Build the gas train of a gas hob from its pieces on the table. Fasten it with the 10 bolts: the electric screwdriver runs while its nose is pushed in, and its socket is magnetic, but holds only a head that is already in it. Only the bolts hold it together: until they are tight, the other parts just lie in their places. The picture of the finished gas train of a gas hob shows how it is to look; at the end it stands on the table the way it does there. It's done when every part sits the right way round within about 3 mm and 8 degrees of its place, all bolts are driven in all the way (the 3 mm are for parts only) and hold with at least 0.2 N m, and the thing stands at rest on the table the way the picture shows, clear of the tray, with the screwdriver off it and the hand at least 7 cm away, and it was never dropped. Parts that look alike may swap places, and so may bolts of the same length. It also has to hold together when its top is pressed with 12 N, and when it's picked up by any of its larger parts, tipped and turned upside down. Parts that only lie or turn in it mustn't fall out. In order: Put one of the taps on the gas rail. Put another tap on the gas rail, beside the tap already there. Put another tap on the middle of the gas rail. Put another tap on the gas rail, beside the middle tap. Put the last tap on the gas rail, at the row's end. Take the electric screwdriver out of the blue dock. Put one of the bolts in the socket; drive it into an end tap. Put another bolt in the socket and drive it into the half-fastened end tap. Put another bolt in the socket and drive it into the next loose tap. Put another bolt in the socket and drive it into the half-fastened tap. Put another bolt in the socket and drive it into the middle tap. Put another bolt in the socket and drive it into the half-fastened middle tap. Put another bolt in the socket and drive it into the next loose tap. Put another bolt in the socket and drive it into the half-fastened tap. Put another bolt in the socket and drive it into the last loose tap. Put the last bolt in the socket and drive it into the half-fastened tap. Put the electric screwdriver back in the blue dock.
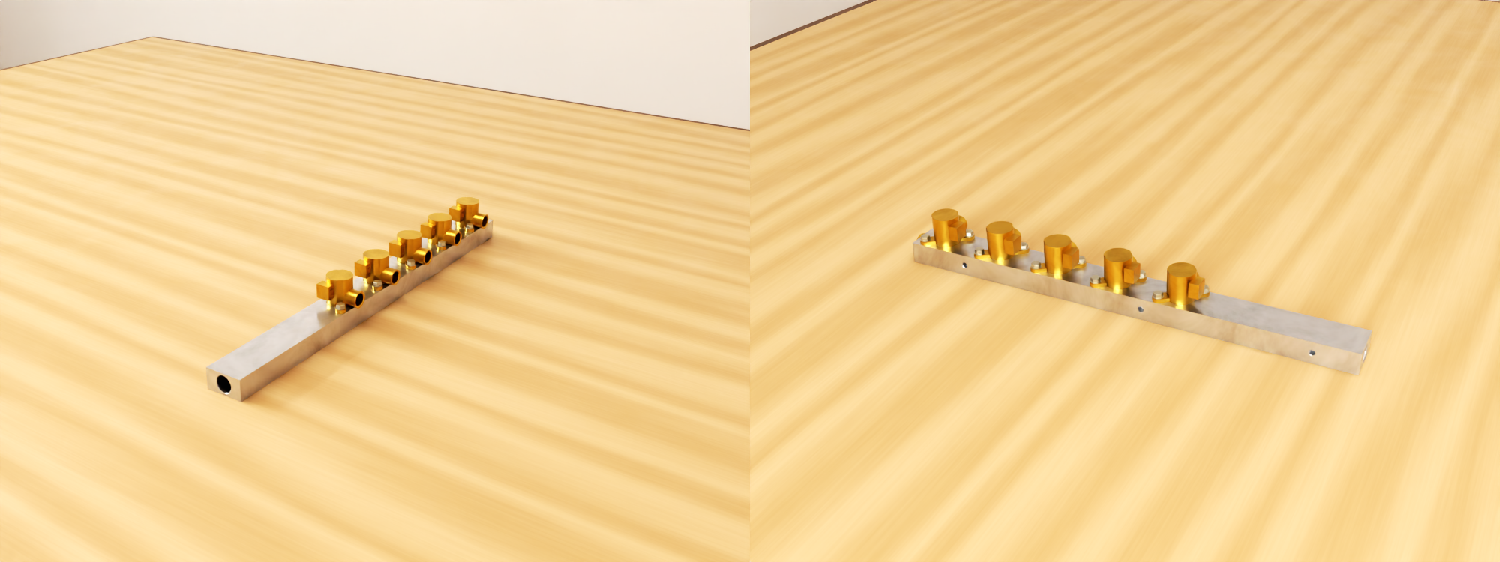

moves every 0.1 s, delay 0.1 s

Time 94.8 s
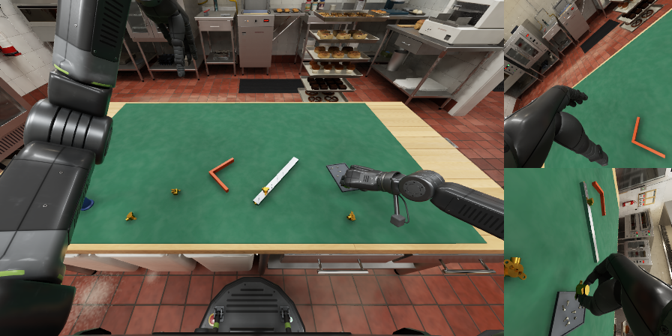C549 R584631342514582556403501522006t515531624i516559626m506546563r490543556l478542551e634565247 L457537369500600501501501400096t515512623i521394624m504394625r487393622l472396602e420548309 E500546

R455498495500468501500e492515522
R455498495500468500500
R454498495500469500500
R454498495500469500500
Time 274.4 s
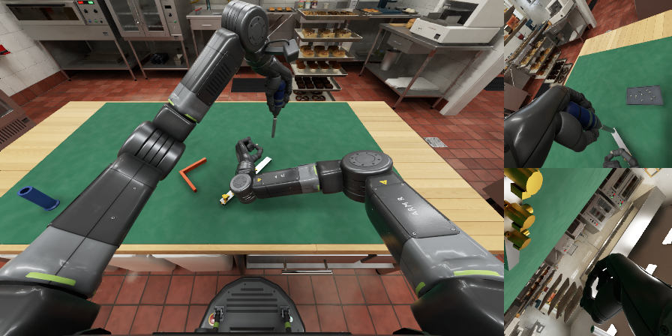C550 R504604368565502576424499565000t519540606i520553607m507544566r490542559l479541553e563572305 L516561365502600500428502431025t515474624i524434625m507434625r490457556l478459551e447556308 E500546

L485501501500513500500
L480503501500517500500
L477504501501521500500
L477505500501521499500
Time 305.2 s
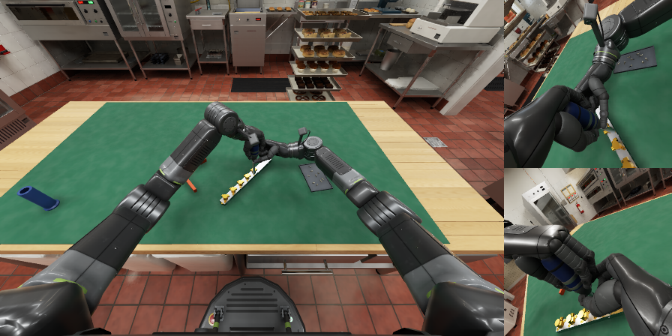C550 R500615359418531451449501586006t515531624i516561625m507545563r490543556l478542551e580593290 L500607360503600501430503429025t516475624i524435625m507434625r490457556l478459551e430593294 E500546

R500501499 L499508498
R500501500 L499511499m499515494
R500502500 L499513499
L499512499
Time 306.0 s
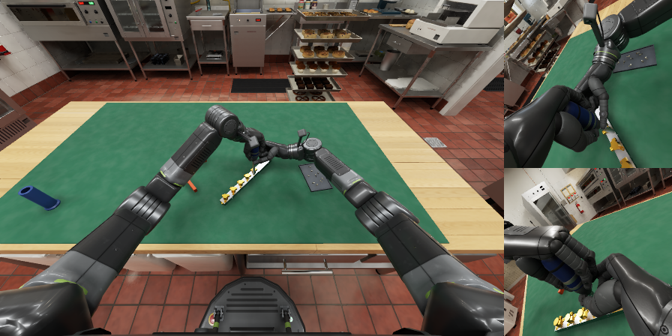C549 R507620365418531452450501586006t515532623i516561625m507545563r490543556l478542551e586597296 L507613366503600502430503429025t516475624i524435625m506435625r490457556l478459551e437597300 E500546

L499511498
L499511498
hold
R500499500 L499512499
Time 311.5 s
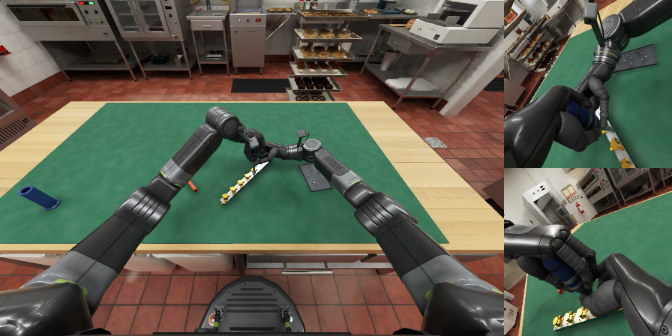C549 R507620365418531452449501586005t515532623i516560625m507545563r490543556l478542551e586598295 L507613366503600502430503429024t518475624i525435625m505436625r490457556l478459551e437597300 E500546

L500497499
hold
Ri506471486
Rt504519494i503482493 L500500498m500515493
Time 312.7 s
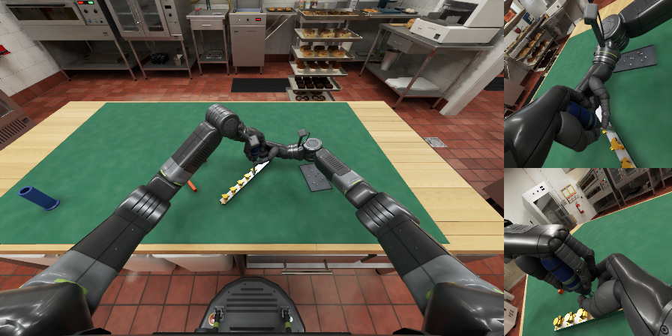C550 R500616359418531451449501586015t515526624i515567625m507544564r490542557l478541552e580594290 L500609360503600501430503429024t518475624i525435625m505435625r490457556l478459551e430593294 E500546

Rm500500506r500499506l501499506
Rm500500506r500499503l500500503
Rm500499505r500500502l500500503
R500500499500500499500r500500502l500500502
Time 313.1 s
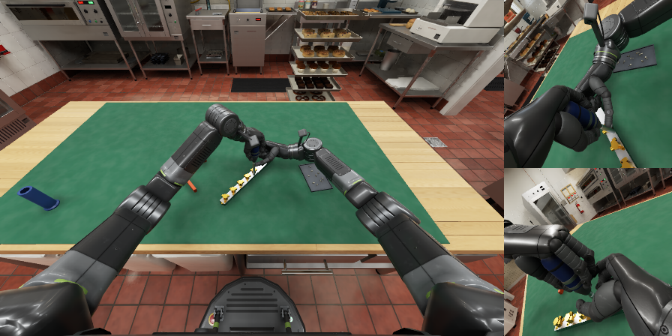C550 R500616359418531451449501586023t515520624i515573625m507544571r490540562l478540557e580594290 L500609360503600501430503429024t518475624i525435625m505435625r490457556l478459551e430593294 E500546

R500503499501502497500
R501508500501505494500r500500502
R504513501501509490500r500500502
R508515504502511487500l501499501 Lt502468488
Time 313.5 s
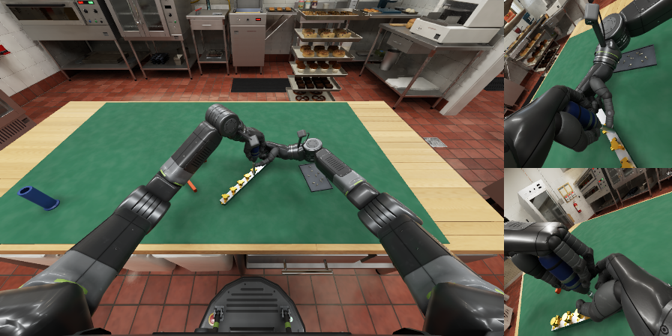C550 R500618360418535454452502587023t515520624i515573625m507543574r490540564l478540559e582594289 L500609360503600501430503429024t518475624i525435625m505435625r490457556l478459551e430593294 E500546

R511515507503513484500
R513514510503514483500
R515514512503515483500
R514516511503514484500
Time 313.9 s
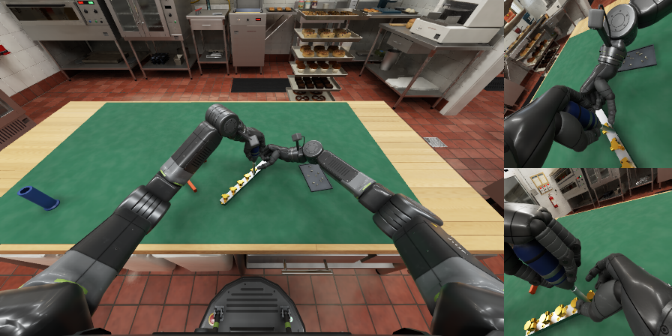C550 R505626364422555472471508595023t515520624i515573625m507543574r490540566l479539560e591589288 L500609360503600501430503429024t518475624i525435625m505435625r490457556l478459551e430593294 E500546

R512516509502512486500e510481506
R509516506502509490500
R506516503501506494500
R502515500
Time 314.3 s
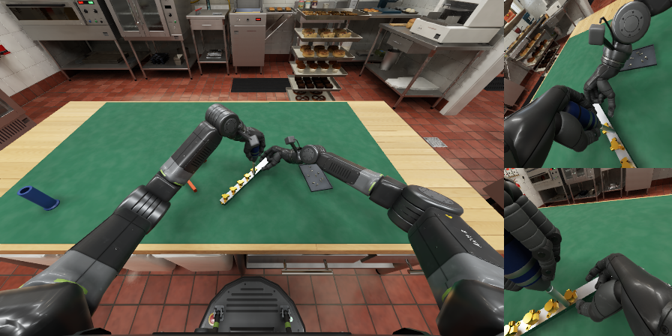C550 R510633368429569485488508599023t515520624i515573625m507543574r490540566l479539560e594584289 L500609360503600501430503429024t518475624i525435625m505436625r490457556l478459551e430593294 E500546

R501513500
R501510500
R502508499500500499500t500500501i499501501
R502508498i498503501
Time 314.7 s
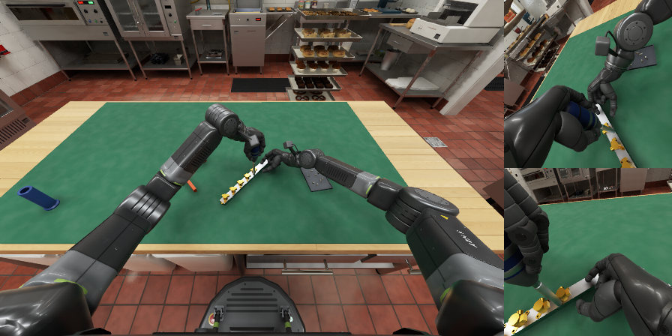C550 R511637369429569487489508599022t515520624i517571625m507543574r490540566l479539560e593586289 L500608360503600501430503429024t518475624i525435625m505435625r490457556l478459551e430593294 E500546

R503508498
Ri497505501
Ri497506501
Ri496507501
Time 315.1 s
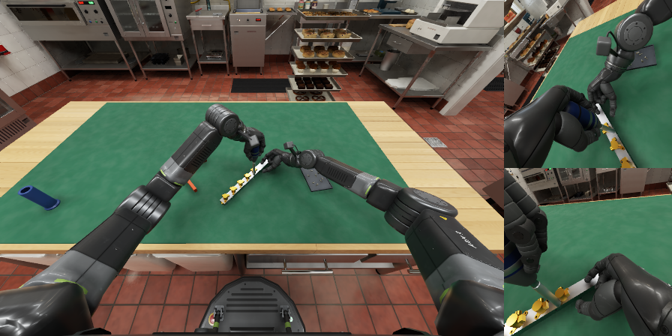C549 R519641375429569488490507599021t515520625i517570625m507543574r490540566l479539560e600590294 L507612365503600501430503429024t518475624i525435625m505435625r490457556l478459551e437597300 E500546

hold
Ri495508501
Ri495508500
Ri495509500
R503509498i495510500
hold
Ri495511501
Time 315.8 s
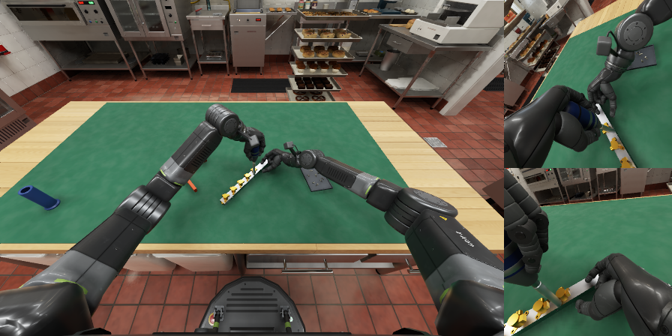C549 R518640375429569488489507599022t515520625i516570625m507543574r490540566l479539560e600590294 L507612365503600501430503429024t518474624i525435625m505435625r490457556l478459551e437597300 E500546

hold
hold
Ri495512500 Lt502468488i496518494m501516493
hold
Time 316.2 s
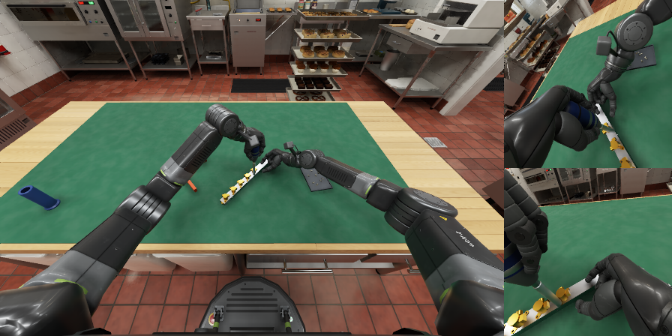C549 R518640375429569488489507599022t515520625i515571625m507543574r490540566l479539560e600590294 L507612365503600501429503429021t518473624i525437625m505437624r490457556l478459551e437597300 E500546

hold
Ri495512500
Ri494513500 L500499500t501469488i497517494m500516493
L500498500t501470489
L500497500t501471489i497516494
Lt501472490m500515494
Ri495514501 L500496500i497515495
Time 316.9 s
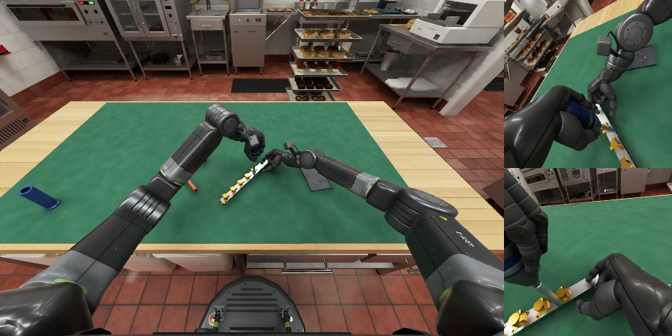C549 R518640375429569488489507599022t515520625i515572625m507543574r490540566l479539560e600590294 L507612365503600501430503429021t518473624i524437625m506436625r490457556l479459551e437597300 E500546

hold
Ri495514501 L499495500i497516495m499516494
Lt500474491i498514495
Ri495514500 L499495499t500476492i498514496m500514494
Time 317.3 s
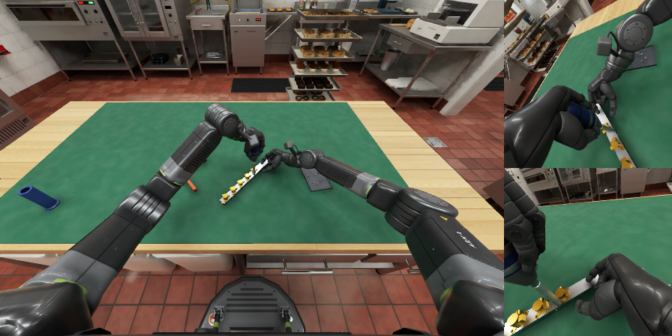C549 R519640375429569488489507599023t515520625i515572625m507543574r490540566l479539560e600590293 L507611365503600502430503429019t518472624i524438625m505437626r490457556l479459551e437596300 E500546

L499496499t500478493i498512496m500512494
Ri495514500 L499495499t500479494i498511497m500511495
Ri495514500 L500493500t500481495i498509497m500510496
R502507498 L500488500t500483495i499508497m500509496
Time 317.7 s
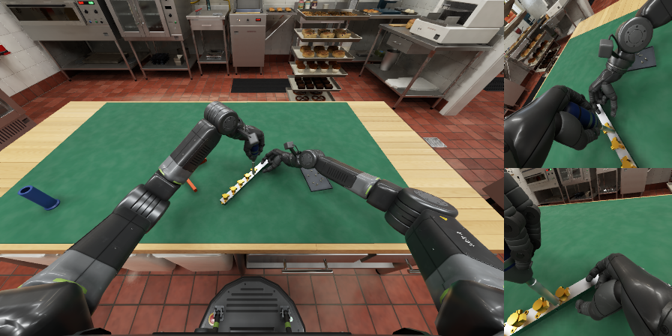C549 R519640375429569488489507599023t515520625i515573625m507543574r490540566l479539560e600590293 L507609365503600501430503429020t518473624i524438626m505438626r490457556l479459551e437596301 E500546

R501505498i495515500 L500481500t500484496
R501499498 L500474500t500486496i499507498m500508496
R502490498 L500469499t500485496m500509496
R502484499i496513500e506487503 L500465499t500482495i498508498
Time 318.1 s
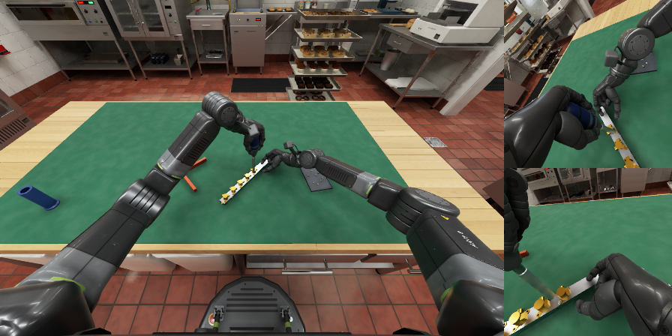C550 R511637368429569486488508599025t515520625i514576625m507543574r490540566l479539560e593586289 L500599360503600501430503429021t518473625i524438626m506437626r490457556l479459551e431589296 E500546

R501480500i499502500 L499464498t499481495i498510497m500510496
R500485499i502489500 L499466497e500479510
Ri503487500 L500470498e496477510
L500476499t500483495i498508497
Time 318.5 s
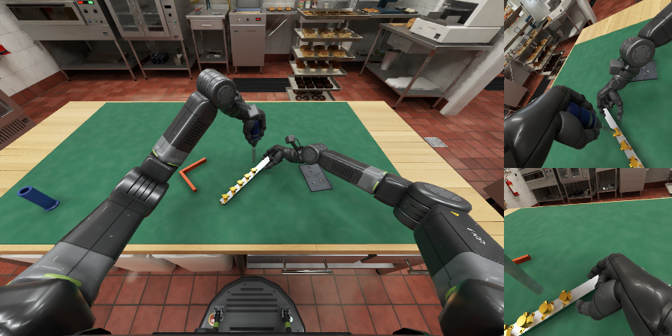C550 R512631368430570486489509599026t515520625i513579626m507543574r490540566l479539560e596582289 L500586359503600501430503429019t517472625i524439626m505437626r490457556l479459551e431582300 E500546

L499483501t500485496i498507498m500508497
L499490500t500487496
Li499506498
Lt500488497
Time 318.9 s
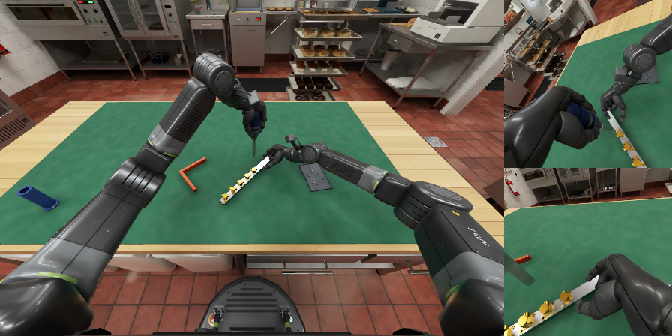C550 R512631368430570486489509599023t515520625i515574626m507543574r490540566l479539560e596581289 L500580359503600501430503429020t517472624i524438626m505437626r490457556l479459551e431576302 E500546

Lm501507497
Lt500486497i498507498m501508497
Lt501485496
Lm500509496
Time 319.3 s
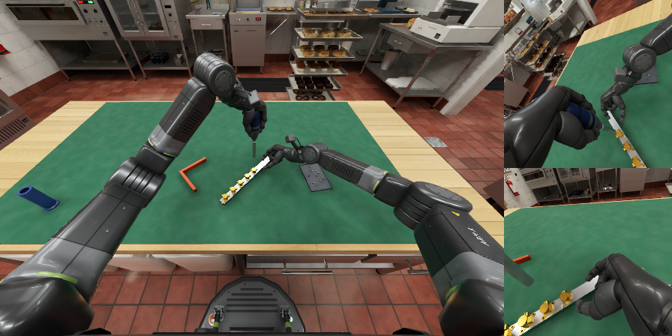C550 R512631368430570486489509599023t515520625i515574626m507543574r490540566l479539560e596581289 L500580359503600501430503429020t517473625i524438626m506437626r490457556l479459551e431576302 E500546

Lt501486496i499507498m499508496
Lt501488497
Li499506498m500507497
hold
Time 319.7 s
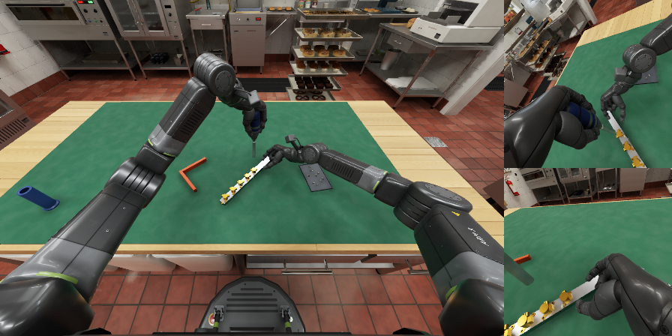C550 R512631368430570486489509599023t515520625i515574626m507543574r490540566l479539560e596581289 L500580359503600501430503429020t517472625i524438626m506437626r490457556l479459551e431576302 E500546

hold
Lm500508497
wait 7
Lt501489497
hold
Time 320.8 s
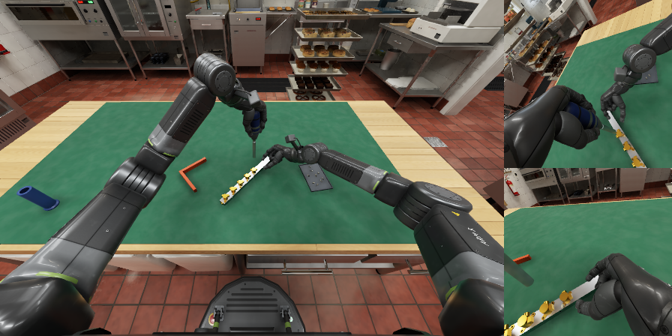C550 R512631368430570486489509599023t515520625i515574626m507543574r490540566l479539560e596581289 L500580359503600501430503429020t518473625i524438626m506437626r490457556l479459551e431576302 E500546

hold
Lt501488497
Lt501486496m500508496
Lt501485496i499507498m499509496
hold
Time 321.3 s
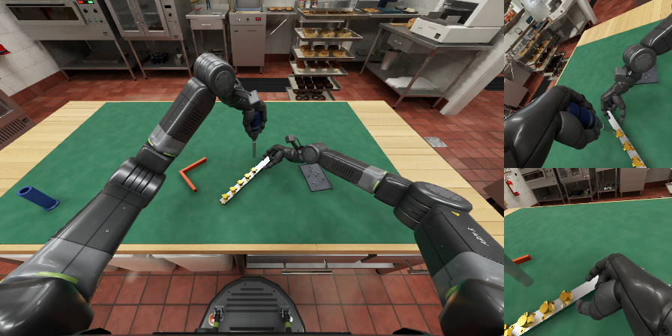C550 R512631368430570486489509599023t515520625i515574626m507543574r490540566l479539560e596581289 L500580359503600501430503429020t518473625i524438626m506437626r490457556l479459551e431576302 E500546

hold
Lm500509496
hold
hold
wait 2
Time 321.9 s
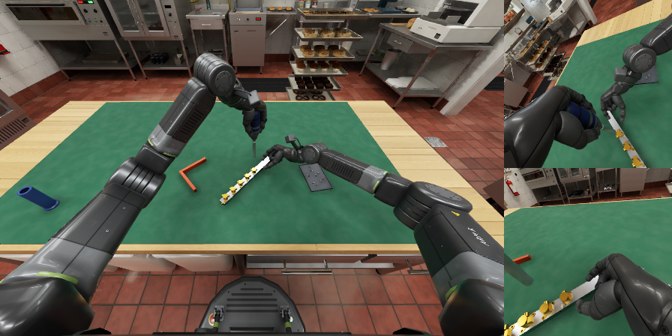C550 R512631368430570486489509599023t515520625i515574626m507543574r490540566l479539560e596581289 L500580359503600501430503429020t518472624i525438626m505438626r490457556l479459551e431576302 E500546

hold
hold
hold
Lt500486496
hold
hold
hold
hold
Lt500485496
hold
hold
hold
Lt500486496
hold
hold
hold
hold
hold
hold
hold
hold
hold
hold
hold
hold
hold
hold
hold
hold
hold
hold
hold
Lm500510495
hold
Lt500485496
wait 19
L499498499
L498500501
L495503503
L492508507
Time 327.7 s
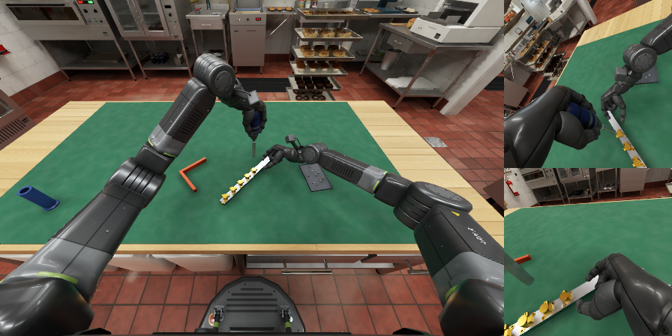C550 R512631368430570486489509599023t515520625i515574626m507543574r490540566l479539560e596581289 L499581360503600501430503429020t518473624i525439626m505438626r490457556l479459551e431577302 E500546

L489512510501500500500
L486516513i498506498
L484518514
L484520515501500500500
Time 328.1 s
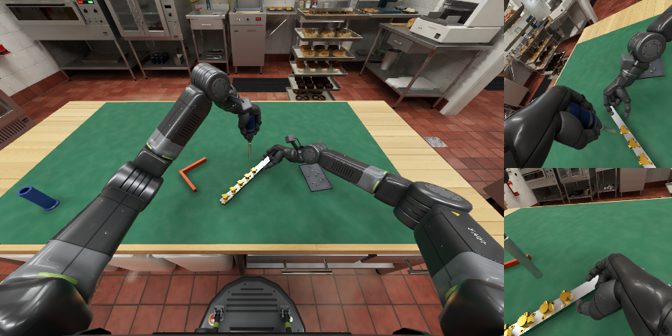C550 R512631368430570486489509599023t515520625i515574626m507543574r490540566l479539560e596581289 L495587365503600502430503429020t518473624i524438626m505438626r490457556l479459551e429579301 E500546

L485521514t500484496
L488521511i499507498m500511495
L490521507
L493521504
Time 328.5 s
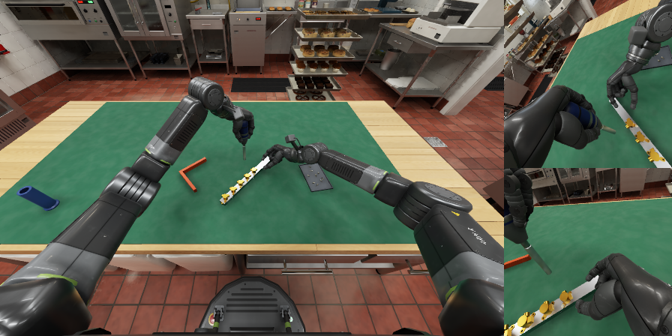C550 R512631368430570486489509599023t515520625i515574626m507543574r490540566l479539560e596581289 L490596370503600502430503429020t518473625i524438626m505438626r490457556l479459551e427582299 E500546

L496521502501500500500m500510495
L499520500t500485496i499506498
L499519499t500486496
L500516499e498505496
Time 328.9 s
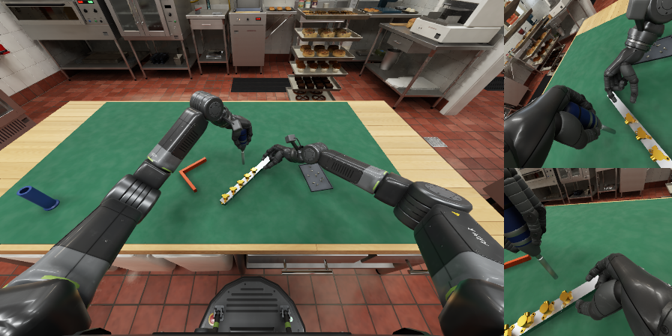C550 R512631368430570486489509599023t515520625i515574626m507543574r490540566l479539560e596581289 L488605371503600503430504429020t518473625i524438626m505438626r490457556l479459551e426586297 E500546

L500513499
L500508499
L500506499t500485496
Lt500484496
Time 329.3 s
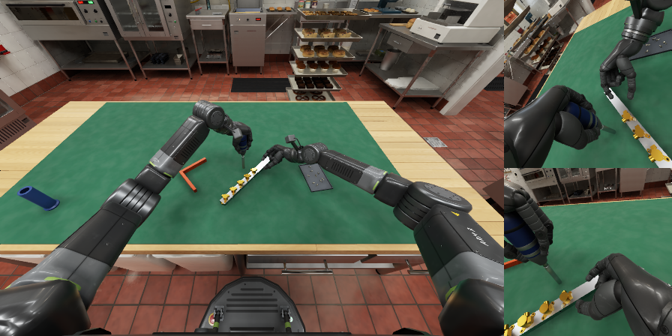C550 R512631368430570486489509599023t515520625i515574626m507543574r490540566l479539560e596581289 L488611371503600503430504429020t518473625i524438625m505438626r490457556l479459551e425588295 E500546

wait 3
Lt500485496
Lt500486496
L499498499
L499499499i499505499
L499500499
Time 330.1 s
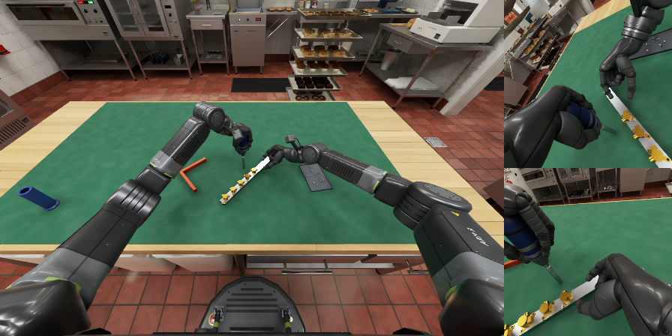C550 R512631368430570486489509599023t515520625i515574626m507543574r490540566l479539560e596581289 L488612371503600503430504429020t518473625i524438626m505438626r490457556l479459551e425589295 E500546

L499501499t500485496i499506498
Li499506498
L499500499t500486496
hold
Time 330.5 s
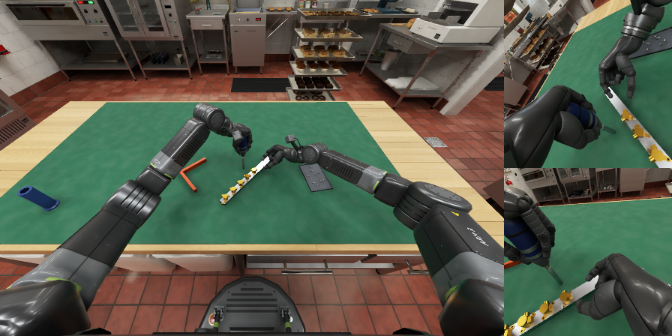C550 R512631368430570486489509599023t515520625i515574626m507543574r490540566l479539560e596581289 L488613371503600503430504429020t518473625i524438626m505438626r490457556l479459551e425589295 E500546

hold
L500500498t500485496
hold
L499498499t500484496
L499498499
Lm500511495
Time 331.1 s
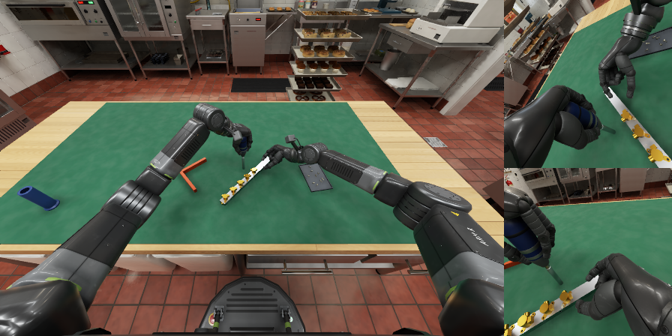C550 R512631369430570486489509599023t515520625i515574626m507543574r490540566l479539560e596581289 L488613372503600503430504429020t518472625i524438626m505438626r490457556l479459551e425589295 E500546

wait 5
Lt500485496m500510495
hold
Li499505499
hold
hold
Lt499486496
Lt499487497m500509496
hold
Lt500488497i499504499
L500499499t500494498i499502499m500505498
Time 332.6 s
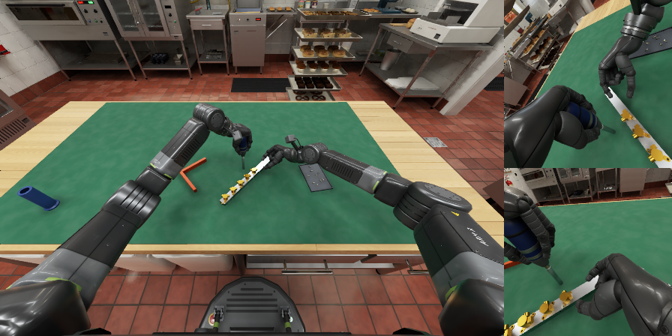C550 R512631368430570486489509599023t515520625i515574626m507543574r490540566l479539560e596581289 L488613371503600503430504429021t518473625i524438626m505438626r490457556l479459551e425589295 E500546

Lt500499500i501500500m500500499
Lt500501500i500499500m500499500
Lt500501500i500498500m500498500
Lt500502500i499498500m500497500
Lt500503500i500497500m500497500
Lt499505500i500492500m500494500r500502503l500501503
Lt498503500i500494500r501503504l500502505
Lt498500500m501497500r500502508l500502505
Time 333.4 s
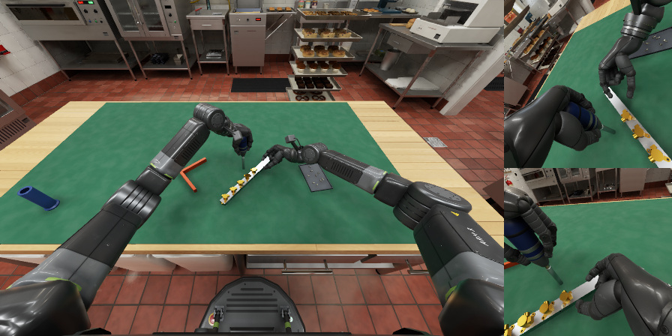C550 R512631368430570486489509599023t515520625i515574626m507543574r490540566l479539560e596581289 L488613372503600503430504429032t518478625i524431626m505432625r490458557l479459553e425589295 E500546

Lt498498500r500501506l500501505
Lr500500505
L499498499
Lr500500502l500500501
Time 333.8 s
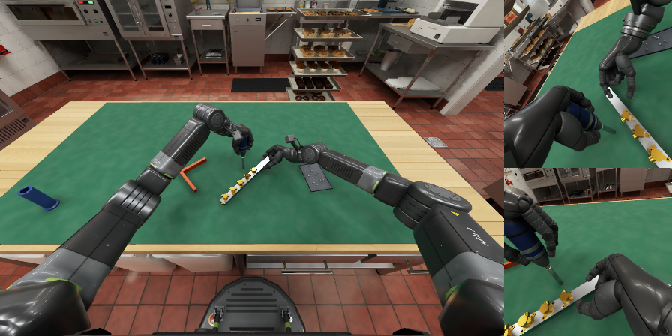C550 R512631368430570486489509599023t515520625i515574626m507543574r490540566l479539560e596581289 L488613371503600503430504429033t516478625i524429626m506430626r490460565l479461559e425589295 E500546

L499497499499500501500t499499499i499500499
L500498500498500501500
L500498500498500501500t499499499
L500499500499500501500
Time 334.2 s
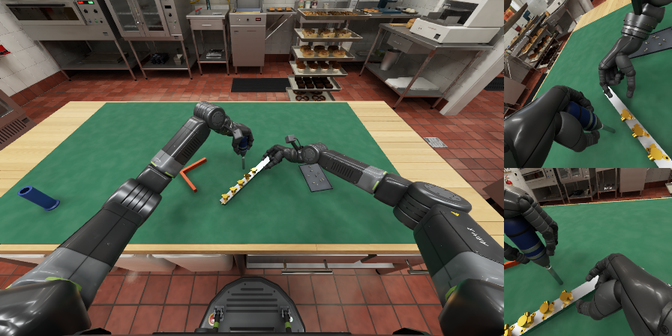C550 R512631368430570486489509599023t515520625i515574626m507543574r490540566l479539560e596581289 L488613372502600501430502429033t515477624i523430625m506430626r490460566l479461559e426588296 E500546

Lt499499500
L499500499
Lt500497500i500501500m500503499
Lt501491498i500504499m500505498r500500498l500500498
Lt502485497i500507499m500508498r500500497l501500497
Lt502485496m500508497
Lt501485496i499506499m499509497r500500497l501499498
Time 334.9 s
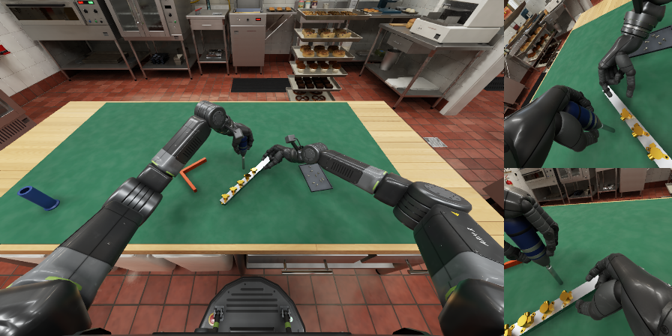C550 R512631369430570486489509599023t515520625i515574626m507543574r490540566l479539560e596581289 L488613372501600501430501429028t515474624i524432625m507431625r490460563l479461557e426588296 E500546

Lt501484496i499507498r500500497l500500498
Lt501485496l500500498
Lr500500497l500500498
Li499506499l500499498
Lr500499497l500499498
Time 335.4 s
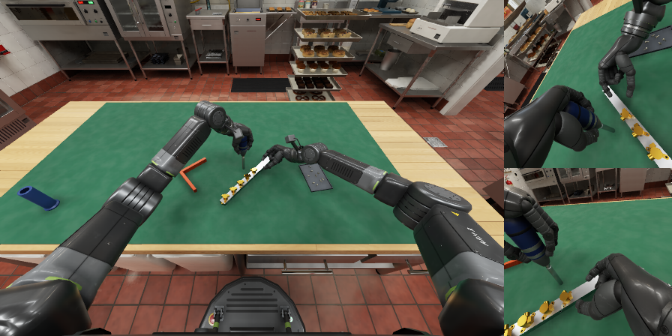C550 R512631368430570486489509599023t515520625i515574626m507543574r490540566l479539560e596581289 L488613372501600501430501429027t515474624i524432625m506432625r490460559l479460553e426588296 E500546

Ll500499498
Lr500499498
Lr500499498l500499499
Lt500485496
Lr500499499
Lr500498499
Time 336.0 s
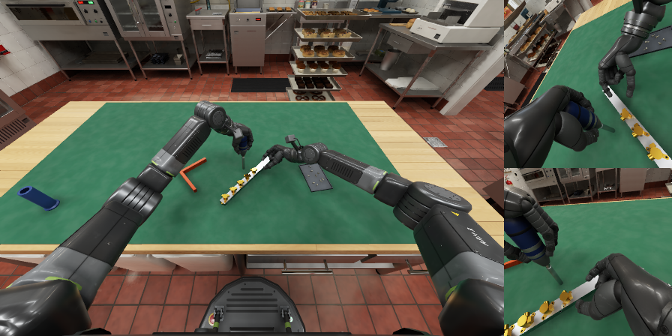C550 R512631368430570486489509599023t515520625i515574626m507543574r490540566l479539560e596581289 L488613372501600500430501429027t515474624i524432625m506432625r490457556l479458551e426588296 E500546

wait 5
Lt501478493i499510497m500512496
L499497500t502469489i498514496m500516494
L499493500
L499486499t502468488i498515496m500517494
L500478499
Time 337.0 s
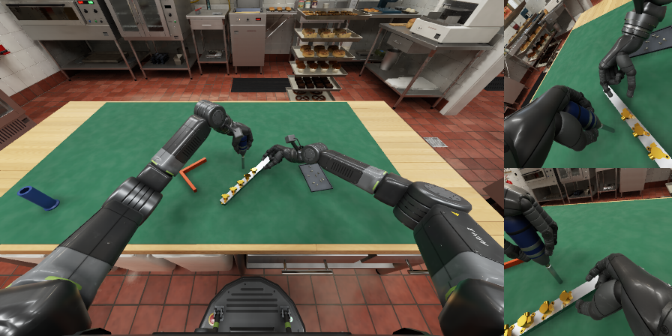C550 R512631368430570486489509599023t515520625i515574626m507543574r490540566l479539560e596581289 L488612372501600500430501429026t514473624i523433625m506432625r490457556l479458551e426588296 E500546

L499469499
L500463499
L500460498
L501461499
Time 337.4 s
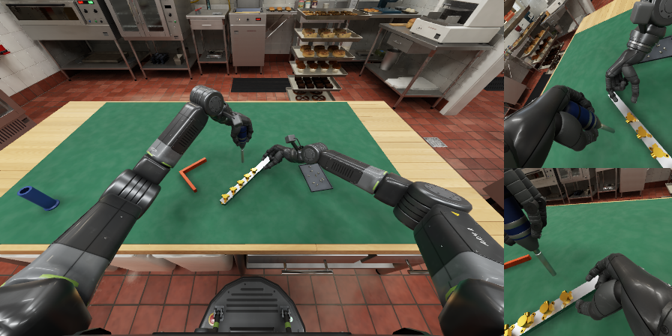C550 R512631368430570486489509599023t515520625i515574626m507543574r490540566l479539560e596581289 L488598372501600501430501429026t514473624i524433625m506432625r490457556l479458551e426581299 E500546

L500463499
L499470499
L499479499
L500486499t504469488
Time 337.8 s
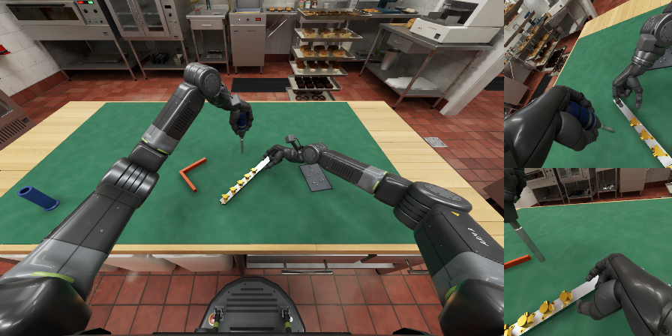C550 R512631368430570486489509599023t515520625i515574626m507543574r490540566l479539560e596581289 L488587372501600501430501429026t514473624i524433625m506432625r490457556l479458551e427576302 E500546

hold
hold
hold
hold
hold
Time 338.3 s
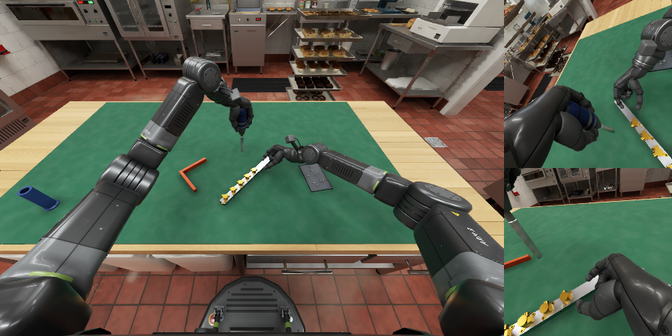C550 R512631368430570486489509599023t515520625i515574626m507543574r490540566l479539560e596581289 L488585372501600501430501429026t515473624i524433625m506432625r490457556l479458551e428574302 E500546

hold
hold
Li498515495
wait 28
Li497515495
hold
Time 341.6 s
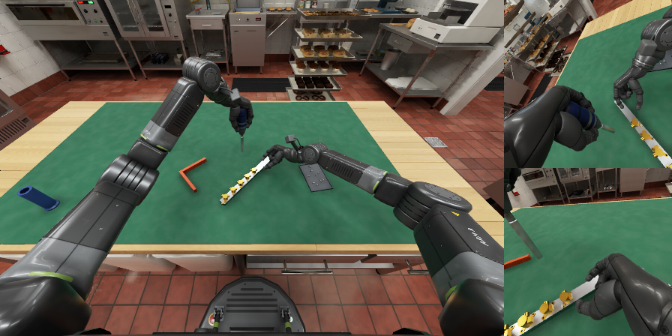C550 R512631368430570486489509599023t515520625i515574626m507543574r490540566l479539560e596581289 L488585372501600501430501429026t515473624i524433625m506432625r490457556l479458551e428574302 E500546

hold
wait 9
Rt500498500i500502500
Rt499490501i499511501
Rt500479501i500523501
